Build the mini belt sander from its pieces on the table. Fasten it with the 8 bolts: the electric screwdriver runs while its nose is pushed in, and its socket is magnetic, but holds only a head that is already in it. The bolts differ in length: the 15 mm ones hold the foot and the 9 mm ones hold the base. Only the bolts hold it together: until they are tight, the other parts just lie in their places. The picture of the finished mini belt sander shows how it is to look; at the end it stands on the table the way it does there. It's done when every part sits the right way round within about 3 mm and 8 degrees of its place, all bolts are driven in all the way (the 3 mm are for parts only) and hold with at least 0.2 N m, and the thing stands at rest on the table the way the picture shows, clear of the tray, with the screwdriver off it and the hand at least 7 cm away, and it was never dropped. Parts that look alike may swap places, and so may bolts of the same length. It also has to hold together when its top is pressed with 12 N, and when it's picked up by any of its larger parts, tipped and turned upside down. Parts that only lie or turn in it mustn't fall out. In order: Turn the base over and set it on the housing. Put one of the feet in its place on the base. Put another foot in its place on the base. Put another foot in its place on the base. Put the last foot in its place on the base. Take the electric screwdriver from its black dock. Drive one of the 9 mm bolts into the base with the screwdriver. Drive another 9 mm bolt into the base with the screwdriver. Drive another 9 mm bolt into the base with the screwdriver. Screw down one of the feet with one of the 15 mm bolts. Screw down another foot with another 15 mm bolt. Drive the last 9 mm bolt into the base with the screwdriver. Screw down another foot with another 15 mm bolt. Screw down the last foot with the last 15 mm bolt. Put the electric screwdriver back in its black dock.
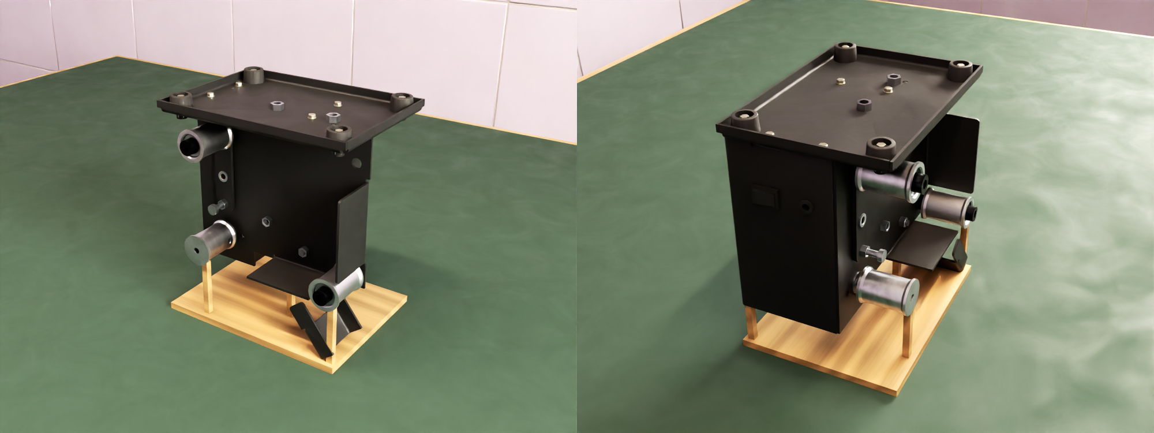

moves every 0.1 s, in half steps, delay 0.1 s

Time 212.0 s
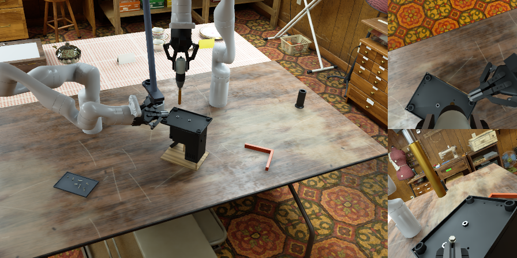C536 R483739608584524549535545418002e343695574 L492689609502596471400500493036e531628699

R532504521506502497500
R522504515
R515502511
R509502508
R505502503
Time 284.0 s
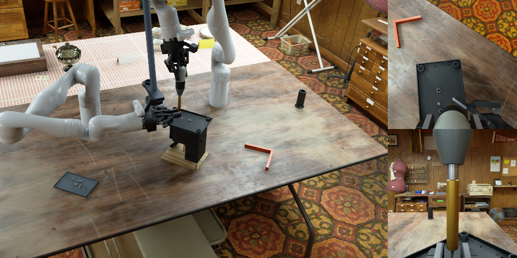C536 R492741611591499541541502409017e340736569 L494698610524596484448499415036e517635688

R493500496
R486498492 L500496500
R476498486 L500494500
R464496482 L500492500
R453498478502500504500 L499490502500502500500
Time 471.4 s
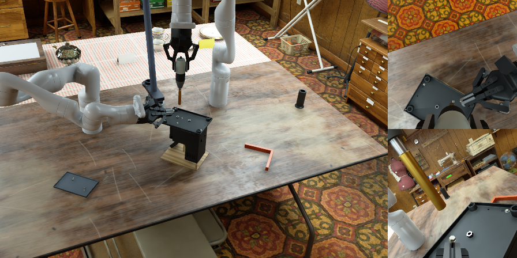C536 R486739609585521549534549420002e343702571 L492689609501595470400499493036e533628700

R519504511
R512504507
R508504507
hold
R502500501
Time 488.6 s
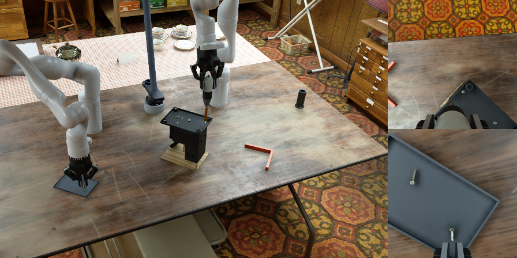C536 R404791555500600501598499518006e341674586 L519707608509595472406499467036e539626705

hold
hold
hold
hold
hold
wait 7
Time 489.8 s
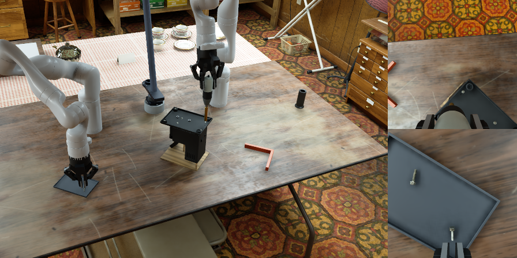C536 R404791555500600501598499518006e341674586 L519707608509595472406499467036e539626705

hold
hold
hold
hold
hold
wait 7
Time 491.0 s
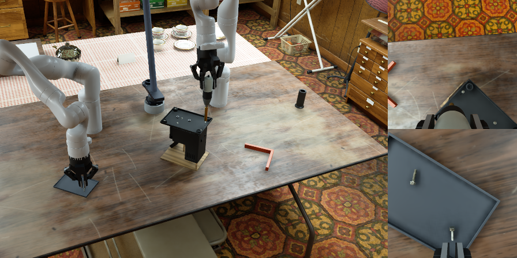C536 R404791555500600501598499518006e341674586 L519707608509595472406499467036e539626705

hold
hold
hold
hold
hold
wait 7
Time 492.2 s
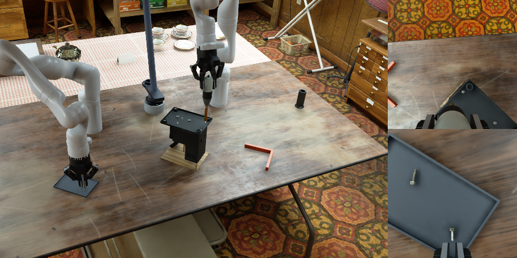C536 R404791555500600501598499518006e341674586 L519707608509595472406499467036e539626705

hold
hold
hold
hold
hold
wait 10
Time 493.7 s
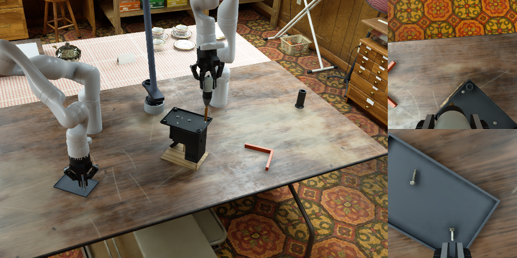C536 R404791555500600501598499518006e341674586 L519707608509595472406499467036e539626705

hold
hold
hold
hold
hold
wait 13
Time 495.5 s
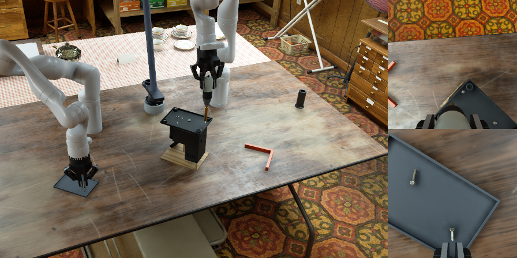C536 R404791555500600501598499518006e341674586 L519707608509595472406499467036e539626705

hold
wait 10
R500502500 L500500500
R500506500500498500500 L500502500
R500510500 L500506500
R500512500 L497506501
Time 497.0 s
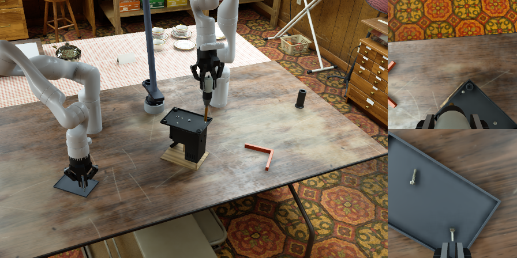C536 R404792555500600501598499519006e341675586 L519707607509595471406499467036e539626705

R500514500500498500500 L497506501
R500514500 L497506501
R501512498 L500506500
R501510498 L502506501
R501512498 L502504501
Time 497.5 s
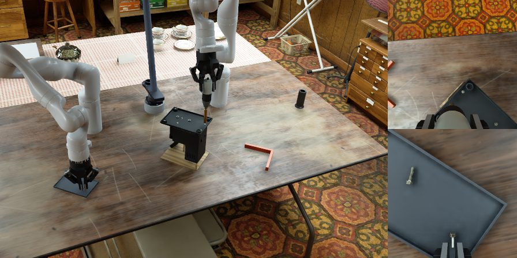C536 R404795554500600501598499520006e341677584 L519710607509595472406499467036e538626705

R500512500 L500504500
R500512500 L500504500
R500510500 L499506502
R502508501 L499506502
L500504500
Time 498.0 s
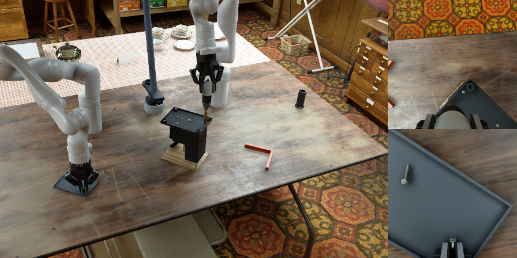C536 R404797554500600501598500519006e342678583 L519711608509595471406499467036e538626705

L500504500
L500508500
R502506501501498498494 L502510501
L502512501
L502512501
R502504501500500500500 L500514500
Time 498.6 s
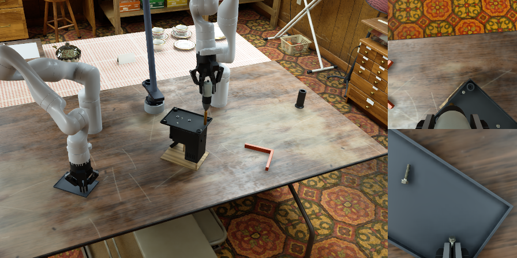C536 R404797554501600501598499520002e341678583 L519712608509595471406499467036e539626705

L500514500
hold
hold
hold
L500512500
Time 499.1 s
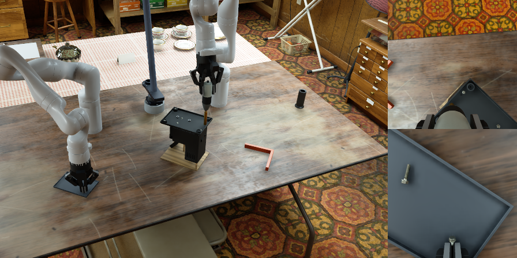C536 R404797554500600501598499520002e342678583 L519712607509595471406499467036e538626705

hold
hold
L500512500
hold
hold
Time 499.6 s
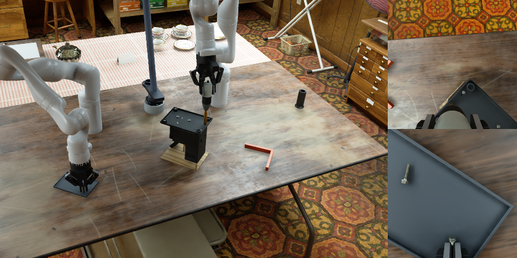C536 R404797554500600501598499520002e341678583 L519712607509595471406499467036e538626705

hold
hold
L500512500
hold
L499512502
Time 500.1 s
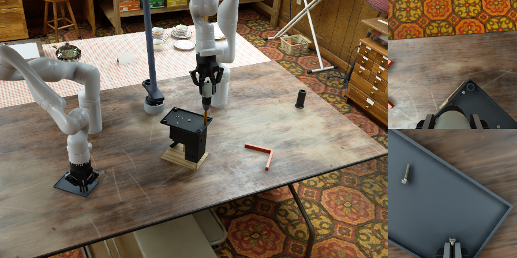C536 R404797554500600501598499520002e341678583 L519713607509595471406499467036e538626705

hold
hold
hold
L500512500
hold
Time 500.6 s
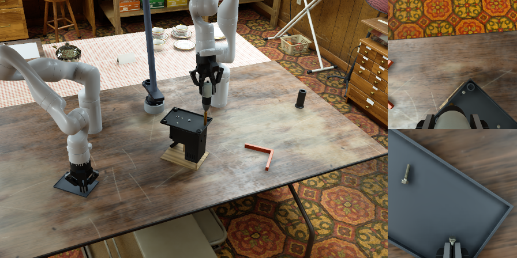C536 R404797554500600501598499520002e341678583 L519713608509595471406499467036e538626705

hold
L500512500
hold
hold
L500514500
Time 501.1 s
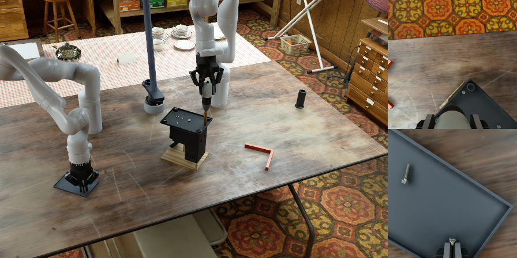C536 R404797554500600501598499520002e342678583 L519713607509595471406499467036e538627705

hold
hold
hold
hold
hold
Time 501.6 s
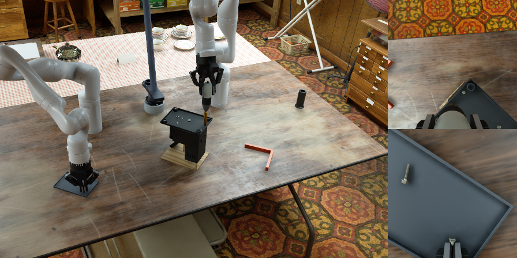C536 R404797554500600501598499520002e341678583 L519713607509595472406499467036e538627704

hold
L499510502
hold
hold
hold
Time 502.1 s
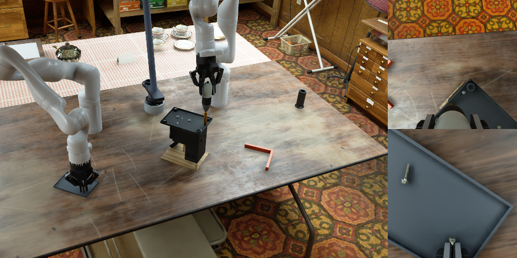C536 R404797554500600501598499520002e342678583 L519713608509595471406499467036e538626705

hold
hold
hold
hold
hold
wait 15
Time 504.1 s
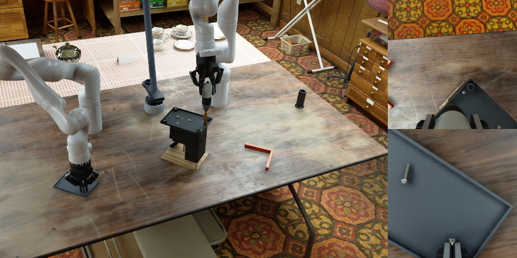C536 R404797554500600501598499520002e341678583 L519713608509595471406499467036e538626705

hold
hold
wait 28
R502502501 L500510500
R502500501 L500508500
R503492502501502498500 L500502500
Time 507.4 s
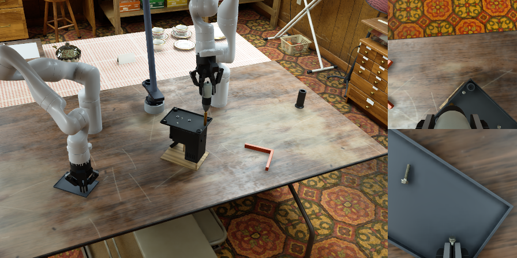C536 R404797554500600501598499520002e342678583 L519713607509595471406499467036e538627705

R505484503502504497500 L500498500
R510474506503508495500 L497488501500502500500
R516470512507512492500e489496512 L497480501
R528462520509520489500 L487464502500504500500
R537460528513526485500 L476452502500506500500
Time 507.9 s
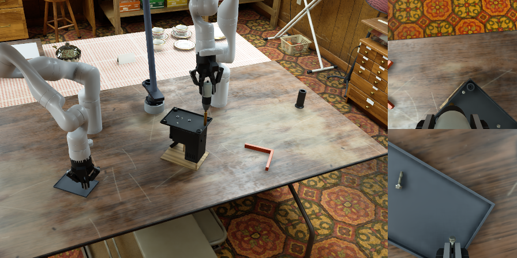C536 R407792556505600504599494513002e339676586 L519711607509595471405499468036e539626705

R550458533517530482500 L464458503502510501500
R555458536521534480500 L458460501500512500500
R557458537523536476500 L448456503500514500500
R559458538523536476500 L441458503500516500500e482504492
R561458539526536478500 L439458502500516500500
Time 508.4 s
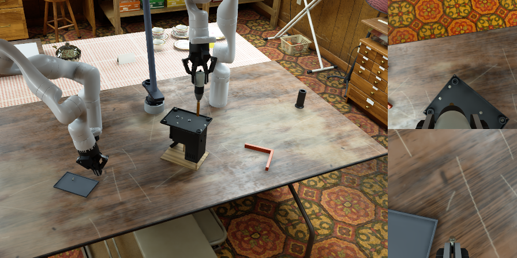C536 R421781565525596515596478482002e336675589 L508699608506595471402499478036e536627704

R562458540528536479500 L443458500500516500500
R561458539531536478500 L446462502500516500500
R560458541532534479500e478526499 L455468502500514500500
R558458540533532482500 L468478503500510500500
R560458541533530482500 L478484502
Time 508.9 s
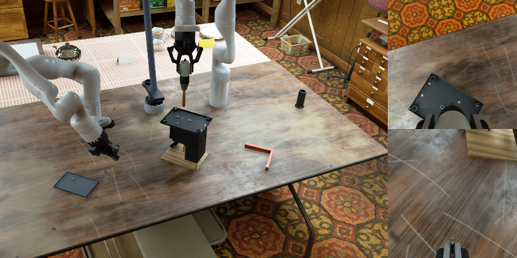C536 R436770576547584527580472447002e332678590 L494690609502596471400499491036e532628700

R560458541536530481500 L490490501500502500500
R556458539538530482500
R556458539539528483500
R558458540538526485500
R560456541540524486500
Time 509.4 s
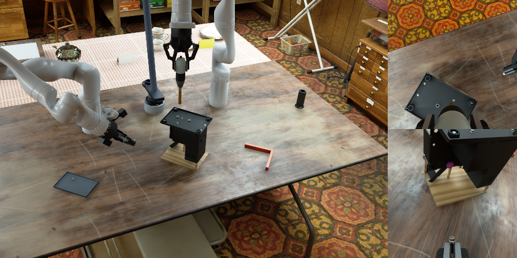C536 R452758586566565536559484421002e330683589 L492689609502596471400499493036e532628699

R561456542543522485500
R560456541545520486500 L500498500
R558458540545518486500
R557460542545516486500
R556464543546514487500
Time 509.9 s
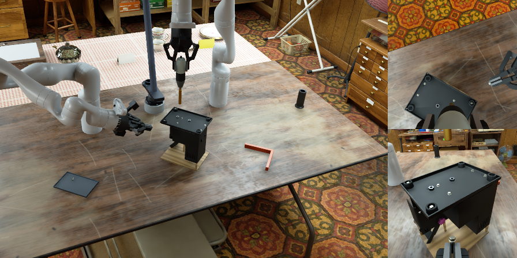C536 R467747597580542543542512410002e331693583 L492689609502596470400499493036e532628699

R554470542545514489500
R553476540543512490500
R551484536534508492500
R548492532529506494500
R543498529522506494500
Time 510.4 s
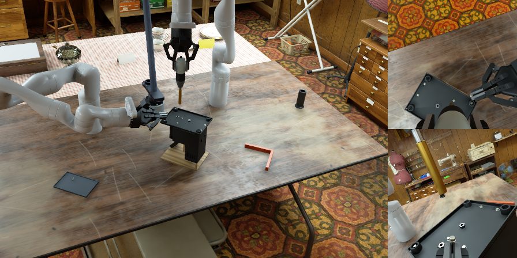C536 R481740607587519546536541416002e336709574 L492689609502596471400499493036e532628699

R539502524514504496500
R531502518505502499500
R524502514503500499500
R516504509
R510504506
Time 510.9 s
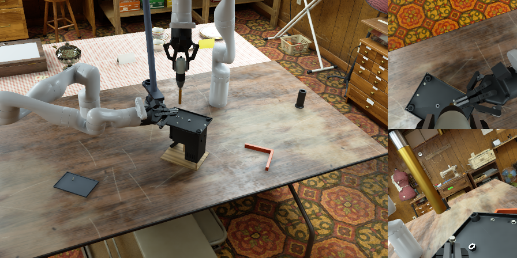C536 R490740612588512546535548420002e342716569 L492689609502596471400499493036e532628699

hold
hold
L500498500
hold
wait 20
L499504502
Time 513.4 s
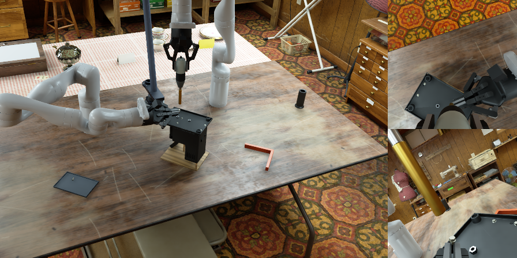C536 R491741612588512546535548420002e343716568 L492689609502596471400499493036e532628699

L498510503
L498518508
L498522508
L499524506
L502520504
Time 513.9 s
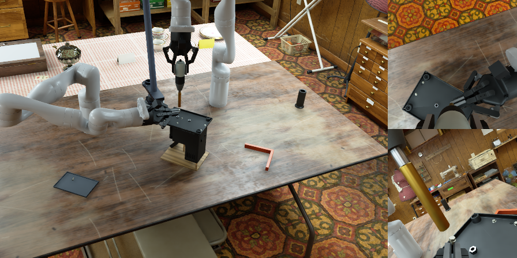C536 R491741612588512546535548420002e343716568 L492694610502596471400500493036e533628701

L502512501
L500508500
R500498500 L500506500
R500498500
L501504498
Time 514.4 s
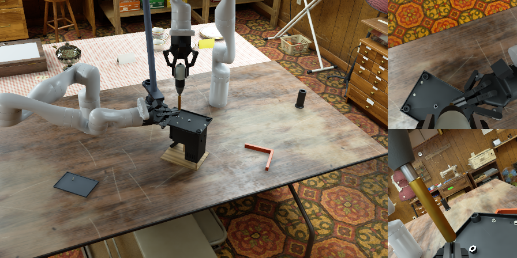C536 R491741612588512546535548420002e343716568 L492696610501595470400499493036e533628702

R500498500495500497500 L502504497
R501498498484500491500
R502496497471500486500 L503504499
R501498494463500481500 L501504498
R501498494456500480507
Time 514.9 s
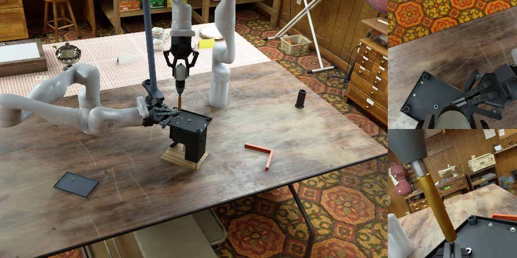C536 R491741611589513543538530412002e342718568 L492696610501596470400499493036e533628701

R501498494457500478500 L498504499
R500498496464500482500
R499500497480500486500 L497502501498496499500
R500498500494500487500 L499502502498486499500
R502500501502500488500 L502502501500474500500
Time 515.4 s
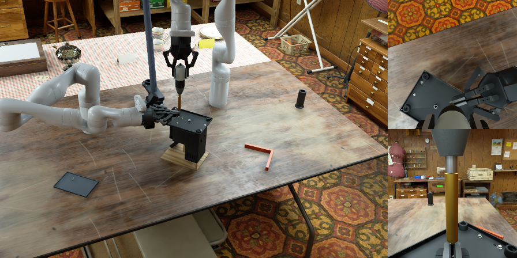C536 R491741610591511540540501408003e340725569 L492696610503595470401499489036e532628701

R502500501504500489500 L503504499500462500500
R502500501506500490500 L501506498500456500500
R500500500506500490500 L498506499498452499500
R501498503505500491500 L501506498500450500500
R502498501504500493500 L500504500500452500500
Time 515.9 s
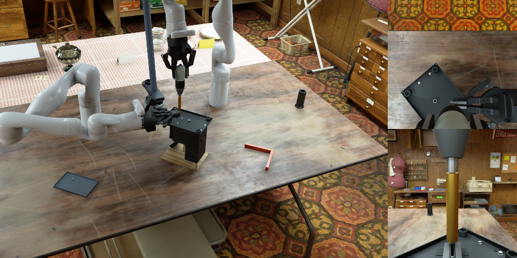C536 R492741611591501540540501409003e340739569 L493697610514595473413499451036e526630696

L501502498502452501500
L500504500500452500500
L500502500500452500500
R500498500 L500504500500456500500
L500504500500466500500
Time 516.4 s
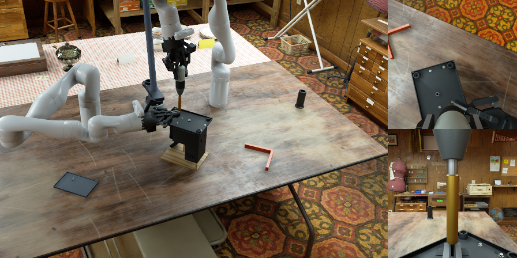C536 R492741611592499540540502408003e340741570 L494697609524595482440500420036e518635689

L497502501500480500500
L498504499500490500500
hold
hold
hold
L500502500
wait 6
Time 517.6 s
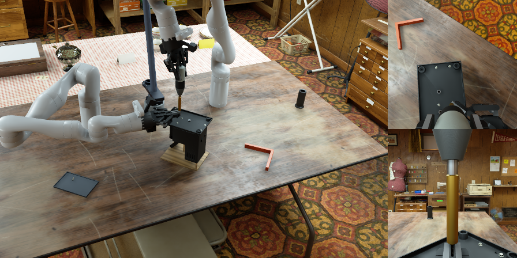C536 R492741611592499540540502408002e340741570 L494697610526595484449500414036e516636687

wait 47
R500498500500500500514
R500498500500500500511
hold
hold
hold
hold
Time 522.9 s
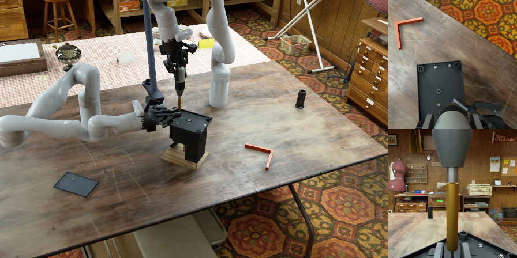C536 R492741611592499540540502408017e340741570 L494698609526595484449500414036e516636687

hold
R495500497
R489500496
R478498490 L498494499
R468496487 L498490499
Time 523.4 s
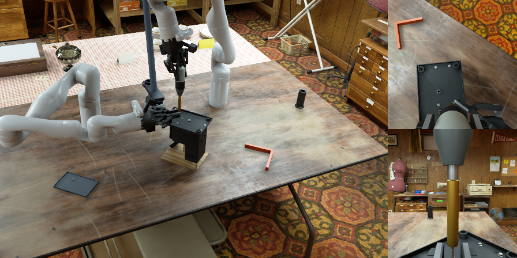C536 R490741610592499540540502408017e337741571 L494698609526595484449500414036e516636687

R456496480501500503500 L500488500500504500500
R450498479504500509491 L500488500500510500500
R445502476509502517500 L500490500500518500500
R442506476512502523500 L500492500500524500500
R439514477516504532500 L500494500499530502500
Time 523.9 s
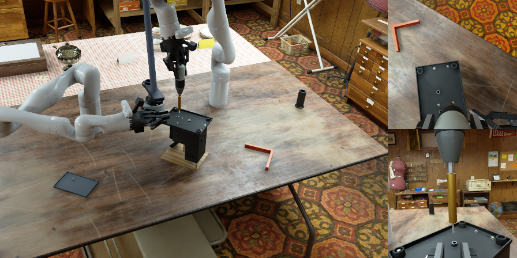C536 R478741605592505539539509408006e324729580 L494696609524595482441500419036e518635688

R438520479519504539500 L503496499499534502500
R441528482520506541500 L511500501500534500500
R444532482520508541500 L522502506500530500500
R445534480522510542500 L534504510500524500500
R442536476522514542500 L543508513499520502500
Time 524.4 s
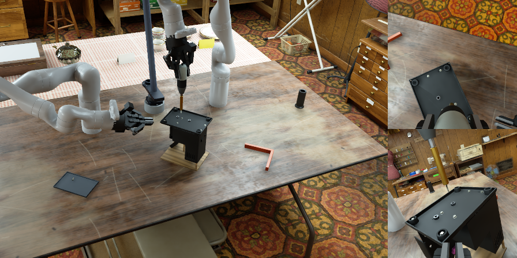C536 R462747600588529537525536410006e319698591 L496696610518595476421500439036e527630696

R441538478519514543500 L550512513500518500500
R441540478519516543500 L553512512500518500500
R443538479517518542500 L552512514500518500500
R441536478517520542500 L554510515500518500500
R441534478516520541500 L555508513500516500500
